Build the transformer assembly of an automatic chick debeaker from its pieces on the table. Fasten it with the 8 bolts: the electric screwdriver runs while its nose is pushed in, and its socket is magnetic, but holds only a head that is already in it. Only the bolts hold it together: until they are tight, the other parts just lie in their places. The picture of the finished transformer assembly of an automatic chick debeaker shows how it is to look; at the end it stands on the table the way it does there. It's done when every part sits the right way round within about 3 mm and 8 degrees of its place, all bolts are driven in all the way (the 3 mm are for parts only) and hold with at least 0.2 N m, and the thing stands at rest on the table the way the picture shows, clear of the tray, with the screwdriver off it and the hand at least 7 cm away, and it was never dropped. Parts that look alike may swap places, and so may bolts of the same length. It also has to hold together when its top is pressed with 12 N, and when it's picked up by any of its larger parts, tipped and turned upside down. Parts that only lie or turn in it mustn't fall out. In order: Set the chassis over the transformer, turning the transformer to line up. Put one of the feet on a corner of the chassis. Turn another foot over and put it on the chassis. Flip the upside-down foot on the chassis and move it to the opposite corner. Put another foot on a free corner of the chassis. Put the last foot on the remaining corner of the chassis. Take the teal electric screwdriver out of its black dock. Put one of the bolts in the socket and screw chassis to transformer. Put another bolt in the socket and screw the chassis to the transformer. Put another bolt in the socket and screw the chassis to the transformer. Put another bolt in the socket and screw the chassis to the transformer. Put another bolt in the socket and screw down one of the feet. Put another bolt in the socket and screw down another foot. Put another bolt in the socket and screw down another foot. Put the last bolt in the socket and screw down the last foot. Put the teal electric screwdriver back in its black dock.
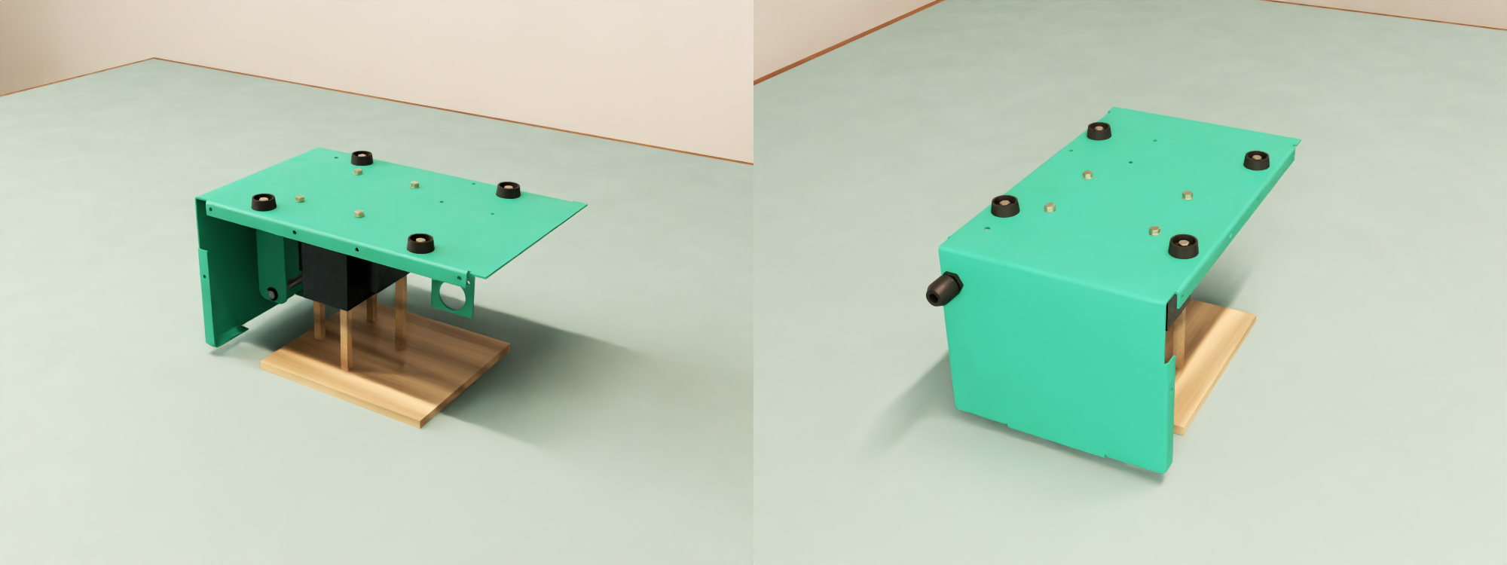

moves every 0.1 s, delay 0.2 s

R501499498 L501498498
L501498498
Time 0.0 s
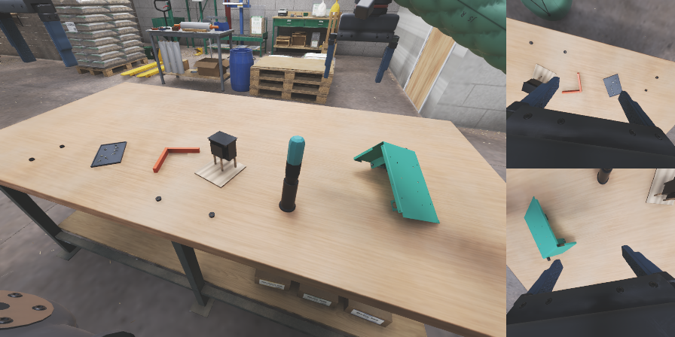C539 R559542388500600500405500531110e646540314 L393528368501600500405501531110e321500268

hold
R500498499
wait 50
R501497498 L500497499
R501494498 L500494499
R501490499e497493503 L501490498e501490506
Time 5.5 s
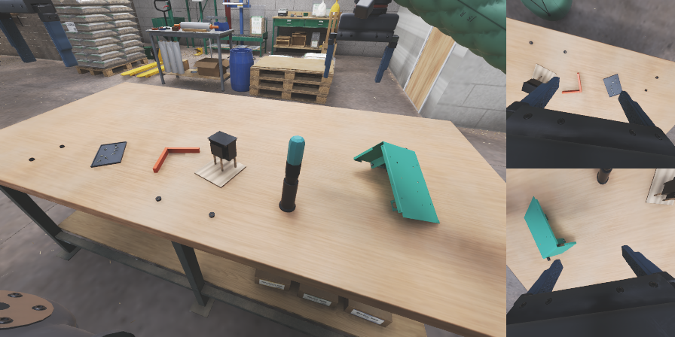C539 R559541388500600500405500530110e645540314 L393528368501600500405501531110e321500268

R501486499 L501485498
R500482498e498484502 L500482498e500482506
R500480498e498481502 L500480498e500479506
R501474499e498476503 L501475499e500473507
R501474498e498477503 L501473498e500473507
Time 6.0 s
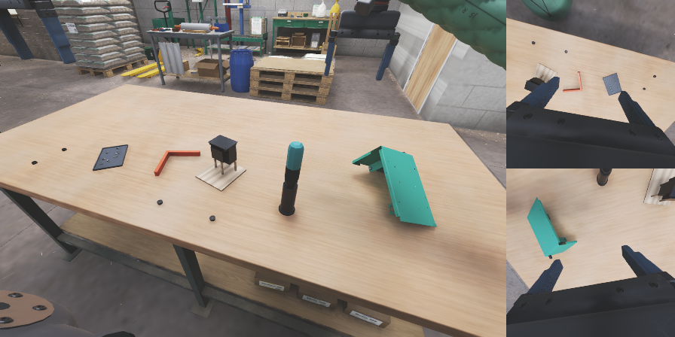C539 R558540388500600500405500531110e645539314 L393527367500600500405501531110e321500267

R501471499e497474503 L501470498e500470507
R501467499e497470504 L500467499e499466507
R501465498e498467504 L500464499e498463508
R500464498e498466504 L501463498e497461508
R500460499e498463505 L501460498e495457509
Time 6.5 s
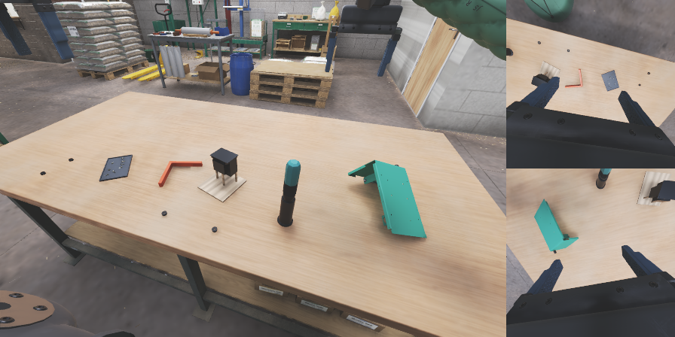C539 R559537388500600500405500531110e645536314 L393524368500600500405501531110e322497267

R501460498e499463506 L501460498e493455510
R501459498e500462506 L500459498e491452511
R501460498e501462507 L501460497e488450511
R501460499e502462509 L501460497e486449513
R501460499e503462510 L500460498e483447514
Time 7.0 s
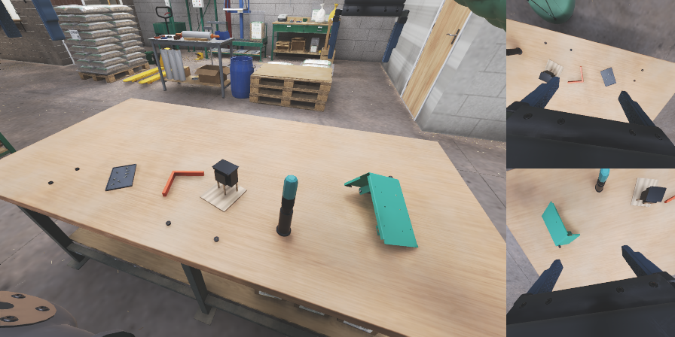C539 R559529388500600500405500530110e644528312 L393516367500600499405500531110e325491265

R500461498e504462511 L500461498e481446515
R500462498e505463511 L501462498e479444515
R501464498e506465513 L500464498e476444516
R501467499e507467514 L500467498e474445517
R501468499e508468514 L501469498e472445518
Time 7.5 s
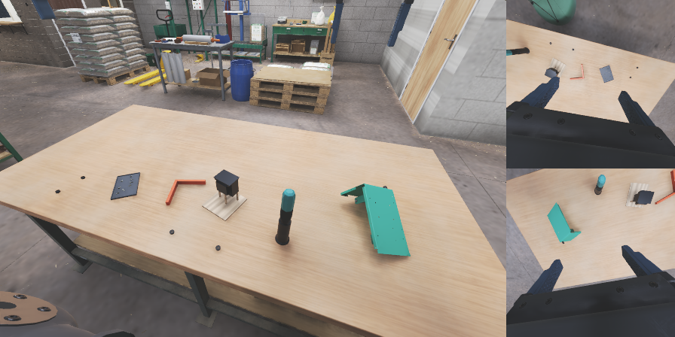C539 R559522388500600500405500531110e643521311 L393508368500600499405500531110e328486265

R500471498e508470515 L501471497e471447518
R500475498e509474515 L500474497e470449518
R501479498e509478516 L500478497e470452518
R501482498e509481516 L501482498e470456519
R501486498e509485516 L501486498e470460519
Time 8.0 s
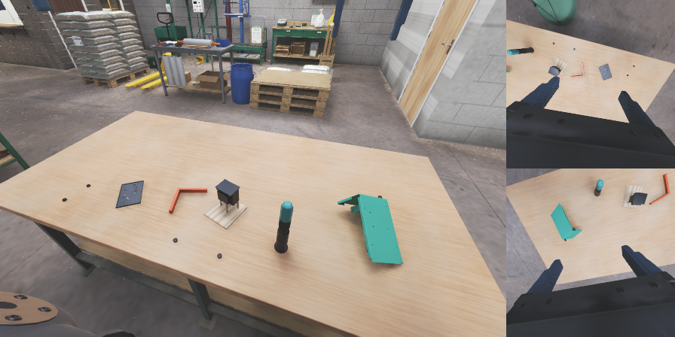C539 R559520388500600500405500531110e643520311 L393507367500600499405500531110e328486264

R501489499e508489515 L500489497e471465518
R501493499e507493514 L500493497e473471517
Re506496513 Le476476517
Re505499512 Le479480516
Re503501511 Le481482515
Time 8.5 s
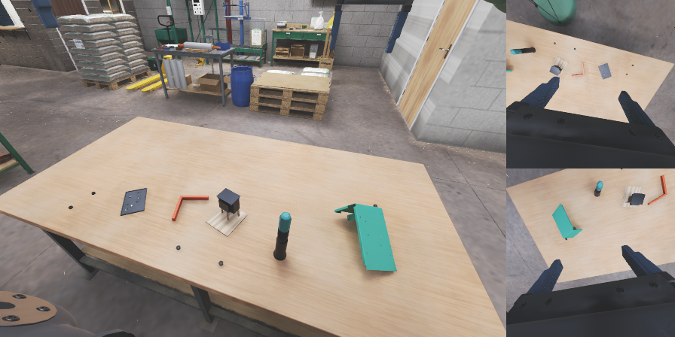C539 R558527388500600500405500530110e644526312 L393514367500600499405500531110e326490265

Re503499511 Le481481515
Re503499510 Le482483515
hold
hold
R501498498
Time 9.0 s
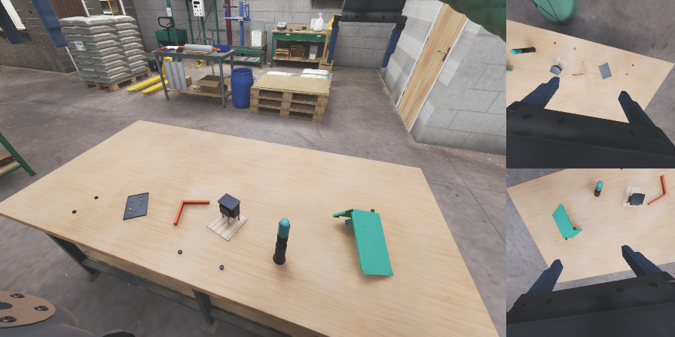C539 R559535388500600500405500531110e645533313 L393521367500600500405500531110e323495266

hold
hold
hold
hold
hold
hold
hold
hold
hold
L501498498
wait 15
B500494500
B500482500
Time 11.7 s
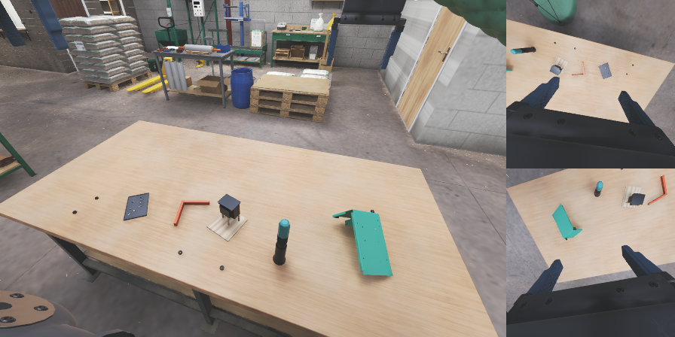C539 R559534388500600500405500531110e645533313 L393521367501600500405501531110e323495266

B500469500
B501458500
B501448501
B501440501
B501437500
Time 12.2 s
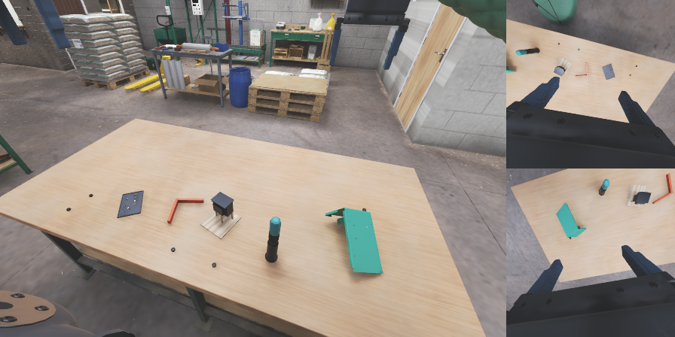C539 R561534387500600500405500531110e652533310 L395521366501600500405501531110e329494264

B501438500
B500440500
B500448500
B500457499
B500468499
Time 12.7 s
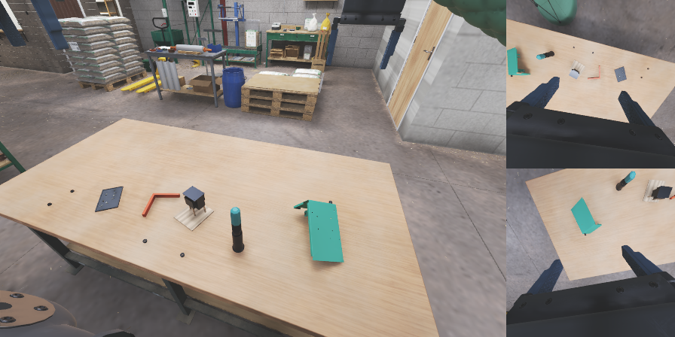C539 R558534388500600500405500530110e646532313 L393521367500600500405501531110e324496265

B500482500
hold
hold
hold
hold
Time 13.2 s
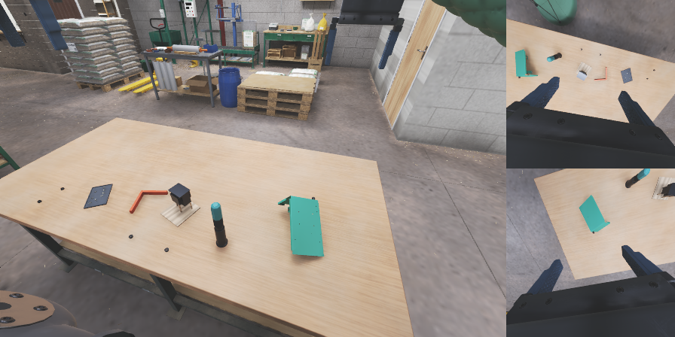C539 R558534388500600500405500530110e643533314 L392521367500600500405500531110e321496266

hold
hold
hold
hold
hold
